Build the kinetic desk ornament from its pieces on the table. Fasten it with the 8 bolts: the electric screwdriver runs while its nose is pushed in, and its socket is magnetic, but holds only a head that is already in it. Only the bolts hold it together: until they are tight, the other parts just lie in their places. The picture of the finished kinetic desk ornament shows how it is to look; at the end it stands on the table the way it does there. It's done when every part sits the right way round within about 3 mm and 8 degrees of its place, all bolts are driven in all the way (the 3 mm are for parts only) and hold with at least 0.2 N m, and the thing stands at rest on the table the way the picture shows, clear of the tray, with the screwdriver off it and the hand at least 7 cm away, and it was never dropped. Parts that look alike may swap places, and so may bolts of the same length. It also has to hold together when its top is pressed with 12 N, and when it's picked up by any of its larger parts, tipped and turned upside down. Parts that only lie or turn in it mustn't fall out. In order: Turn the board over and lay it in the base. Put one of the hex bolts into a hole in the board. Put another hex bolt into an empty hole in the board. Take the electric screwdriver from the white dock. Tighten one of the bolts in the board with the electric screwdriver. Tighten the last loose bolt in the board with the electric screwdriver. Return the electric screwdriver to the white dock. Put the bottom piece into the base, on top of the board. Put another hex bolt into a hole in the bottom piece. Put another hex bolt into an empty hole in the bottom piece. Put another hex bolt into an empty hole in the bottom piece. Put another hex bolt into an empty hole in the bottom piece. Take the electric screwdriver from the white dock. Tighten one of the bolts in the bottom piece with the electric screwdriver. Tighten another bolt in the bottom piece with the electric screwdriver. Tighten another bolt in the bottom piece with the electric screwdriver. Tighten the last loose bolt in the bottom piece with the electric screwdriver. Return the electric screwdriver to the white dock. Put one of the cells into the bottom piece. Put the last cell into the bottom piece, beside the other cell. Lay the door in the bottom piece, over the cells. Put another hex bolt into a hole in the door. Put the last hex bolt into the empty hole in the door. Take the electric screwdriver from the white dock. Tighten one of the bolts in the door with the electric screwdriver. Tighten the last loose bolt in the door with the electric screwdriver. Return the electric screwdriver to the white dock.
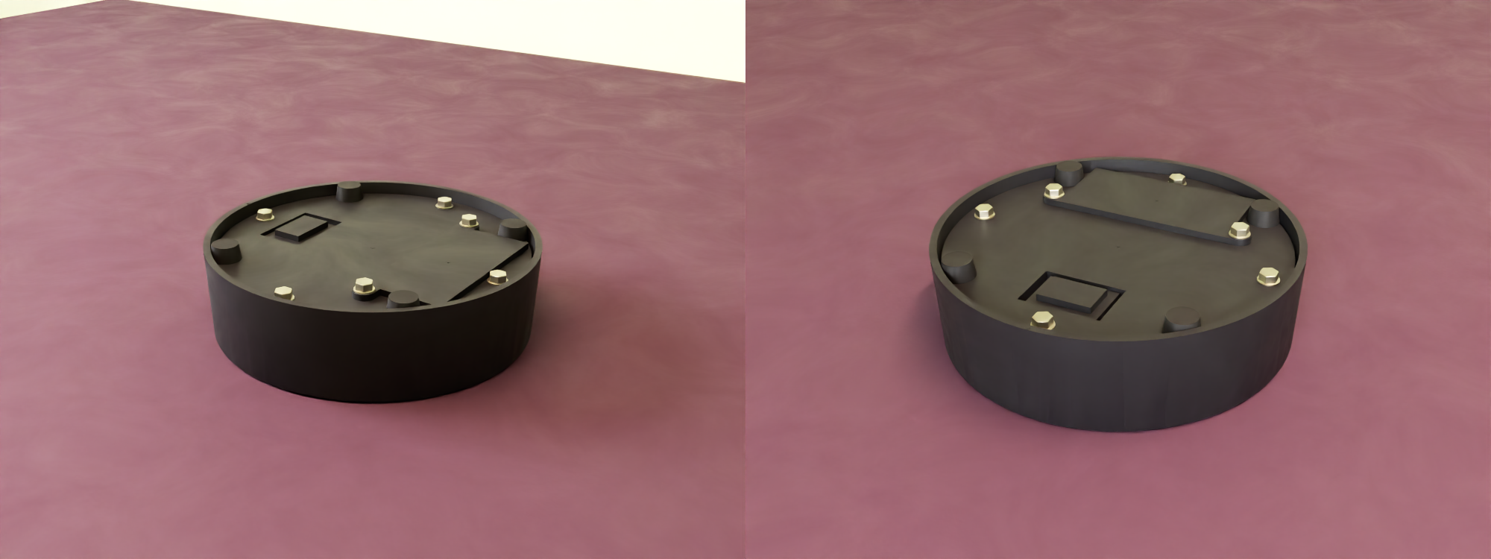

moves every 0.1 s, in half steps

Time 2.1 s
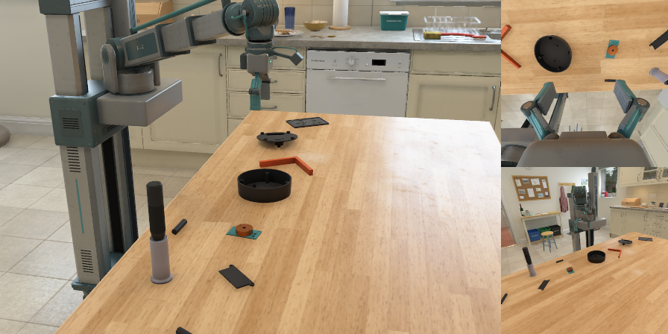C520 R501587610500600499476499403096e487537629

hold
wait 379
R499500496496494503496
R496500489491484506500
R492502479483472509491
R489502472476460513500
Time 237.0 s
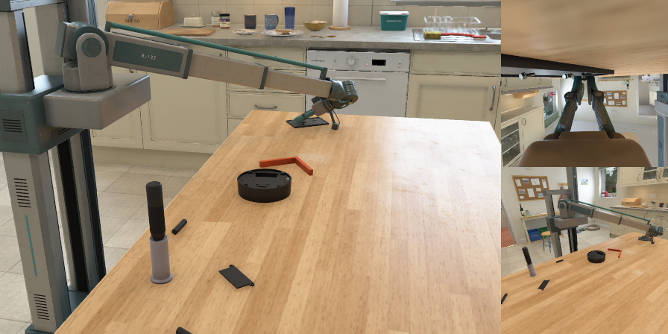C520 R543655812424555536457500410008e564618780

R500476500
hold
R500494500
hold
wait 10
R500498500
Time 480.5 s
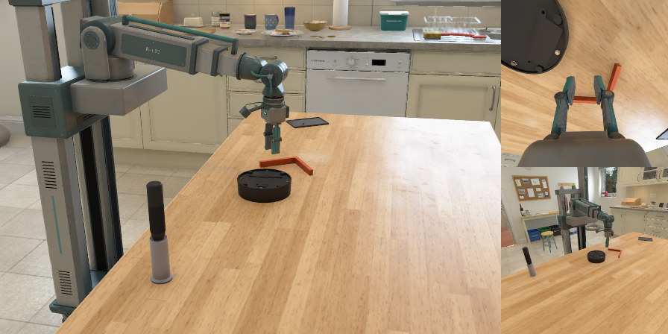C520 R512638679497600502451496587033e490577685

R537500634499400506500
R537498636499400506500
R537496636499398508500
R535496636499398508495
R535498634502400510500
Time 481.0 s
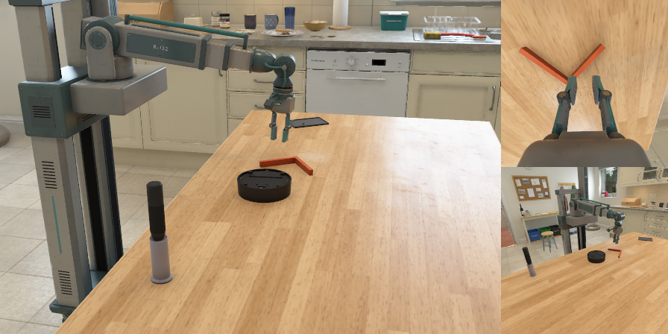C520 R518637705492600497408494539023e498577708

R536500632502400510500
R536500632502400512497
R537502634504400513494
R537502634504400513500
R536502632505400515500
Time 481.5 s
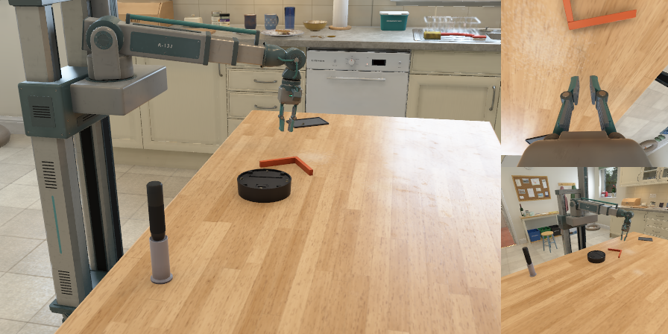C520 R525637729488599491404486475018e507577731

R534500630505400515500
R532500630507402517495
R532498630508402519500
R534498632508402521500
R535498634508402521500
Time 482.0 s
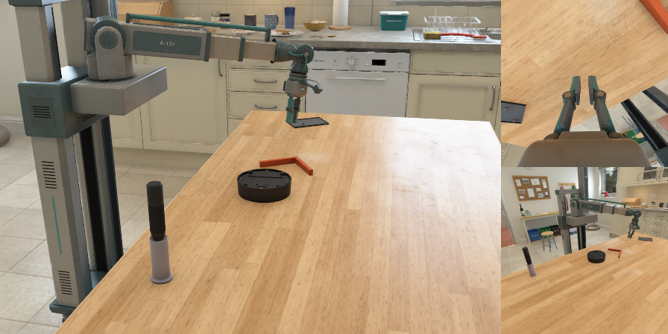C520 R531637754485598486441479422013e516578755

R535500638510402521500
R533502638512402522500
R533502636513402524500
R533504634513402524500
R535508634513404526500
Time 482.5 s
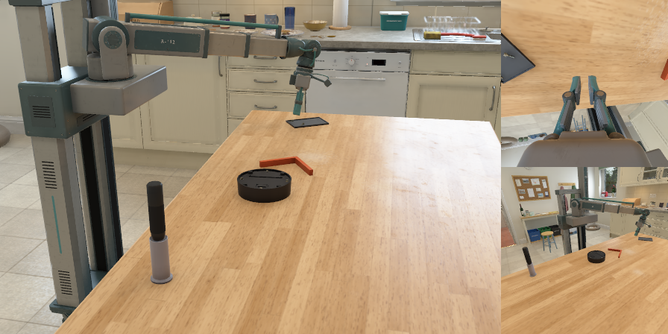C520 R538637779481596481503481402013e526579780

R534516632513404526500
R534526628513408526500
R531542616513414526500
R527556605513424524500
R521566580510442519500
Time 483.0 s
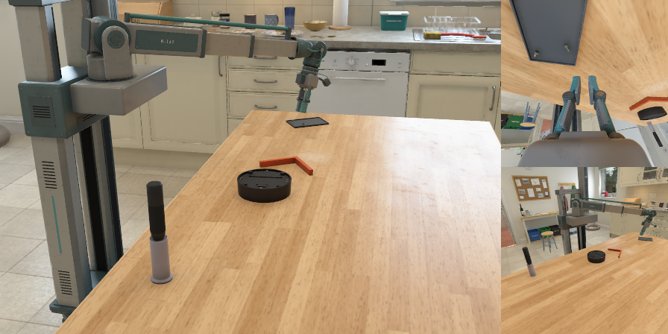C520 R544642802477594476559494420013e536585803

R514568554506462511500
R507558529503478506500
R504542513502490502500
R503526504
hold
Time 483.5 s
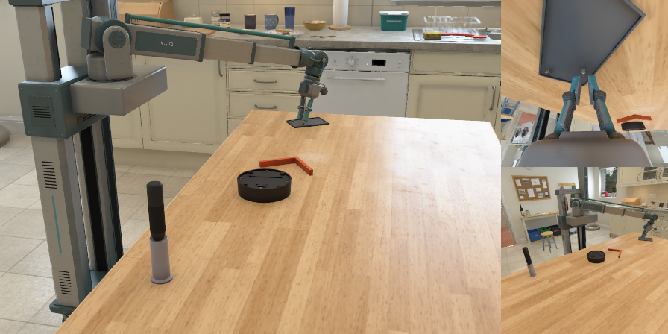C520 R546653809477594475572499431013e539595811

hold
hold
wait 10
R498504500
R498512500500504500500
R498516500
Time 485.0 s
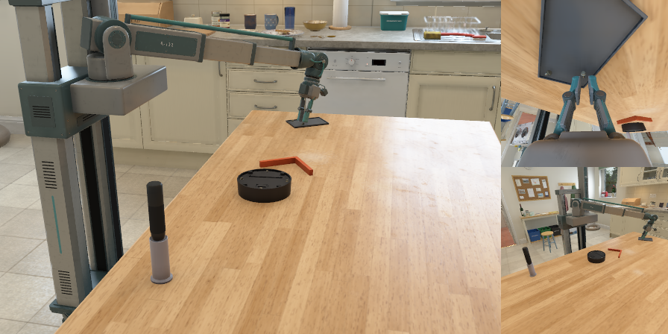C520 R546654809477594475572499431013e538596811

R498516500
R500512500
R500508500
hold
R500502500500500500487
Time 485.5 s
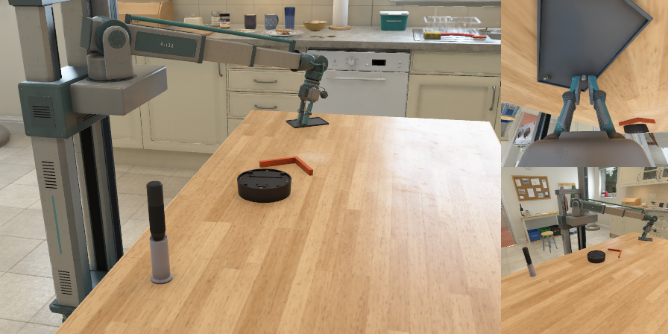C520 R546656809476594475571499430013e539598810

hold
hold
hold
hold
hold
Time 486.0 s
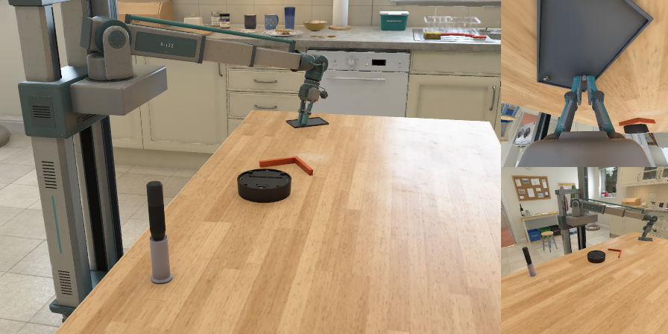C520 R546656809476594475571499430008e539598810

R500500500500498500500
R500500500500486500500
R500500500500472500500
R500500498500460500500
R500500498500454500500
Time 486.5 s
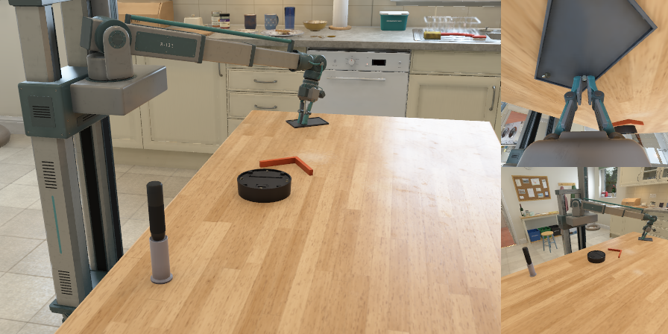C520 R546656809480594472580499440008e537598812

R500500498500450500500
R500500500500448500500
R502500500500448500500
R502500500500448500500
R502500500500448500500
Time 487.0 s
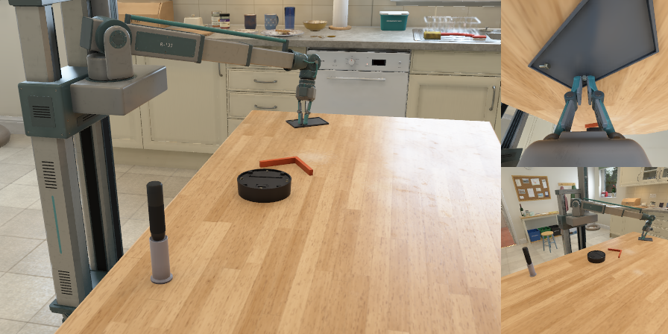C520 R546656809490594468595500469008e532598814

R502500500500448500500
R502500500500448500500
R502500500500448500500
R502500500500448500500
R502500500500450500500
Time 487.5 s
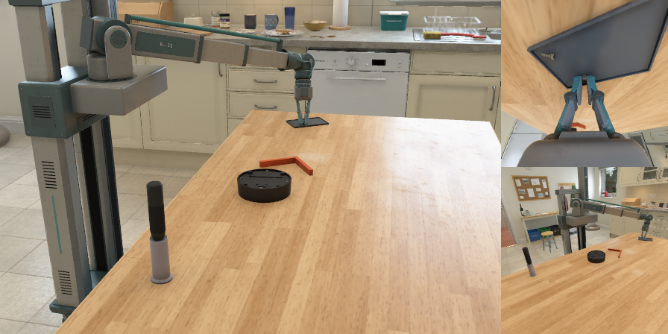C520 R547656809501594466600500503008e527598815

R500500500500452500500
R500500500500456498514
R500498502500468498506
hold
hold
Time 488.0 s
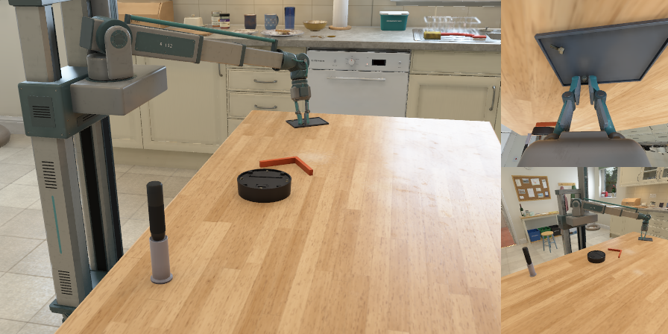C520 R547656809509594467597499526014e522597814

R500498500498498500500
R500500502485500497500
R498500502472500493500
R499500504461500489500
R497498507453500488500
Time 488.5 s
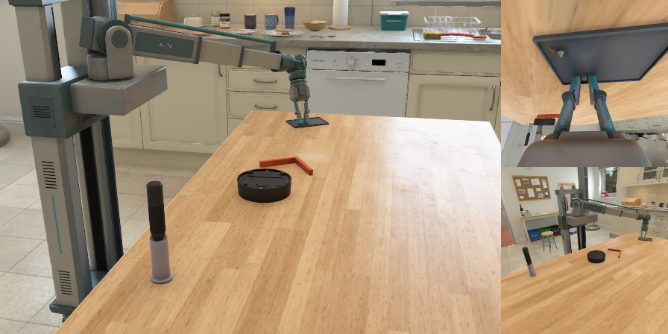C520 R547656810513588455596499526014e520599819

R499498506451500487500
R499498508449500487500
R499500506449500487500
R498502509449500487500
R498502509451500487500
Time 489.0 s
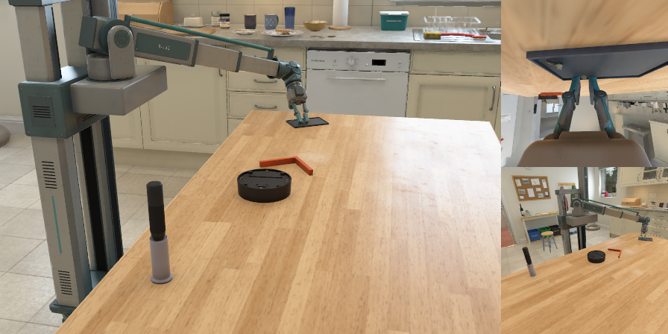C520 R547656811519568429596500526014e518609834

R498502509455500488500
R499502506461500489500
R499502506466500490500
hold
R500502502485500497500
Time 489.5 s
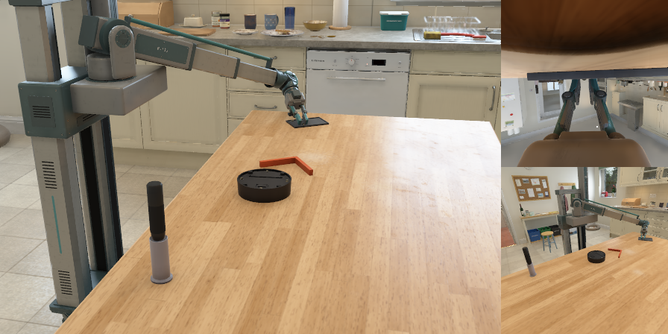C520 R546656812523549416596500527014e516621843

hold
hold
R500500500
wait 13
R502500500
R502502498500500500486
hold
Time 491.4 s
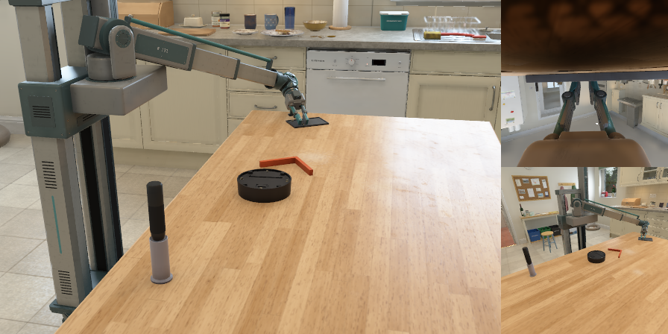C520 R546656812523547415596500526014e516622844

hold
hold
hold
hold
R500498500
R502494500
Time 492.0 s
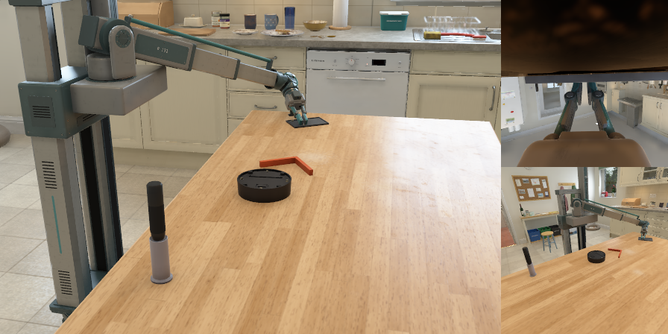C520 R546657812523547415596500526008e516622844

R502486500
R500476500
R500472498
hold
R500488500
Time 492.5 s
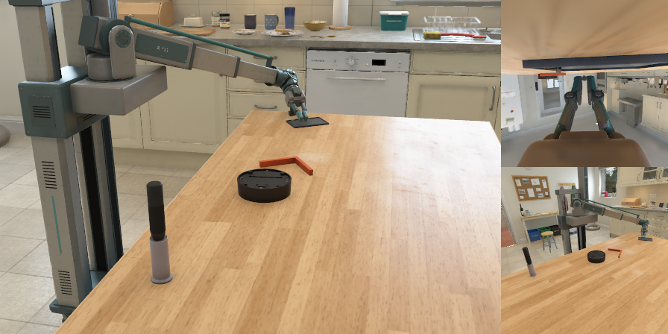C520 R547653812523547415596500526008e516619844

R500496500
hold
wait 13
R500490498
R499470492502500498500
R494446479506502497500
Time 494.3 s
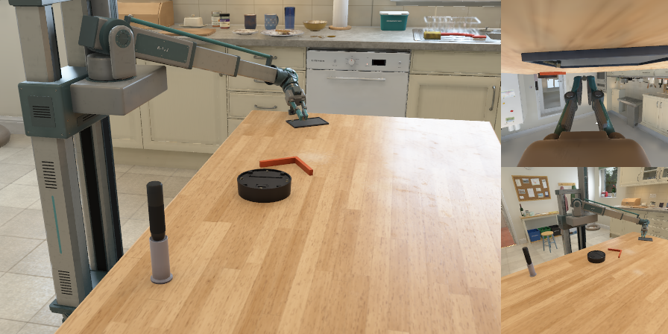C520 R547651812523547415596500526008e516617843

R489426449513502494500
R483420416521504490500
R477428386528504487500
R472444367532506486500
R471462353534506486500
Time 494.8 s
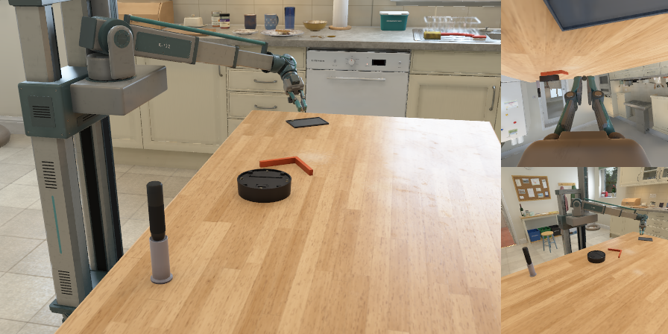C520 R544638797524556421597491524008e511600825

R470476347536508485500
R472486345538510485500
R472492345538510485500
R468498347538512485500
R466500348538512487500
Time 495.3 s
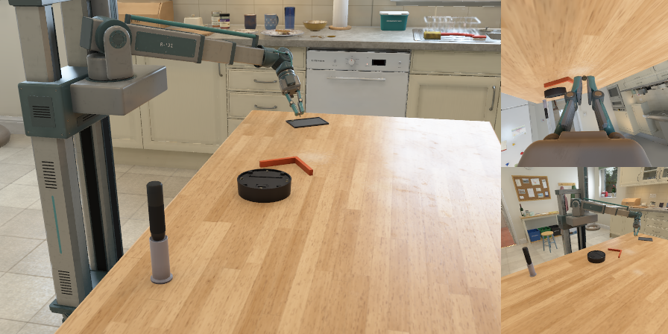C520 R538635768526571435596477514008e503589791

R468500347538512487500
R470500347539512489500
R472498347537514489500
R472498345537514491500
R471498343537514491500
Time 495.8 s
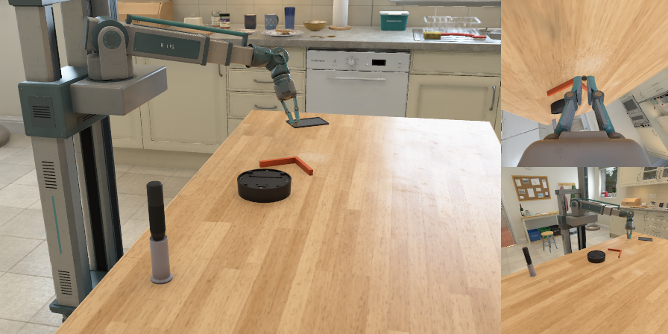C520 R532635738527584452595469499008e494583757

R469500343537514493500
R469502343537516493500
R467504343538516495500
R470504345538518495500
R470502347538518497500
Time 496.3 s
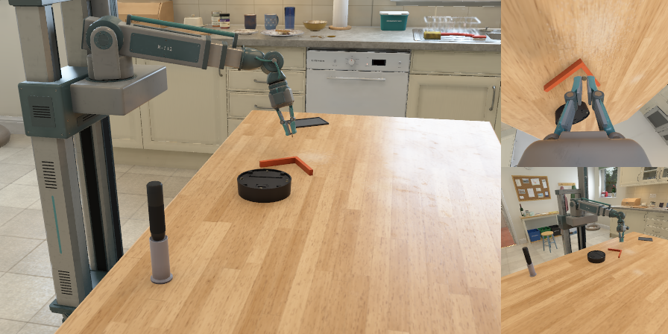C520 R527636709526592472593468481008e487579723

R472498347536518497500
R472494347536518499500
R472494345537518501500
R470496345537518501500
R470496345537518503500
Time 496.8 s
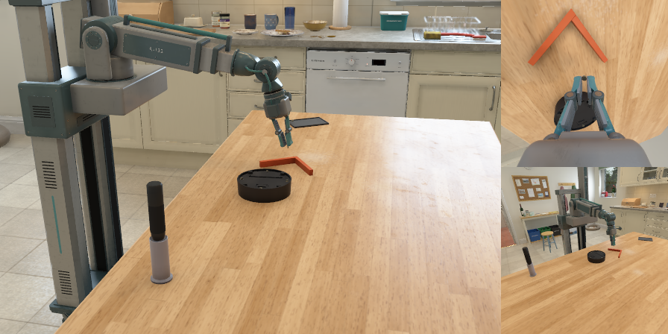C520 R521635679524597493589475463008e484576690

R470500347535518504500
R468506349535518504500
R471516363531516504500
R476532389525512506500
R483540420519510505500
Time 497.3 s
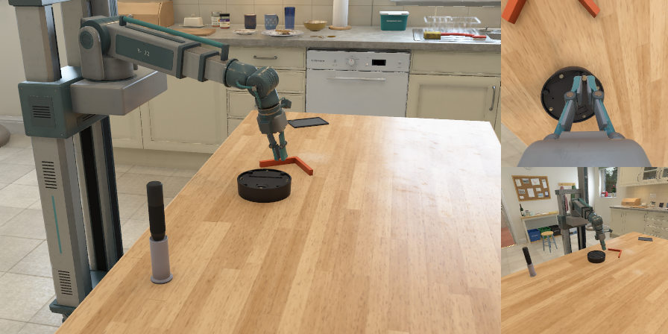C520 R516637652523597512585487449008e482578658

R491542453
R496536476
R498530490
R499524496
hold
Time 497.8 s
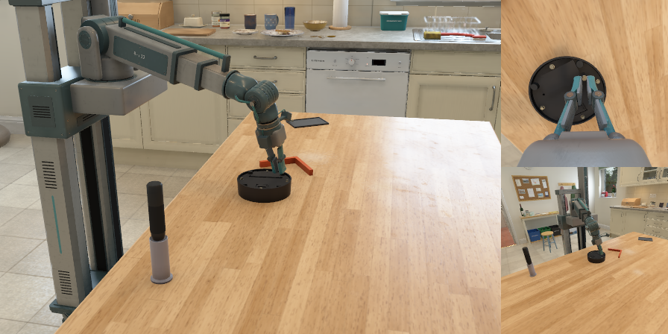C520 R515644646522596516584490447008e482584651

hold
hold
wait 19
R500502500
R500506500
R500508500
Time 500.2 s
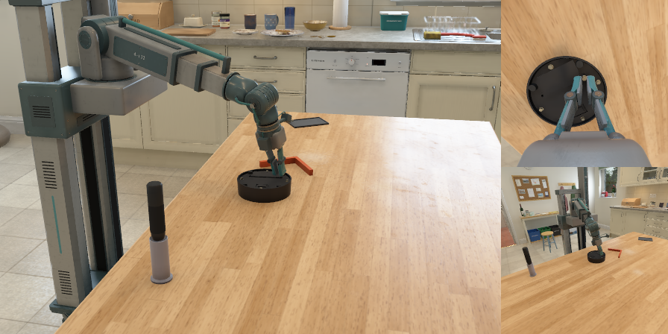C520 R515645646522596516584490446008e482585651

R500510500
hold
hold
R500502500
hold
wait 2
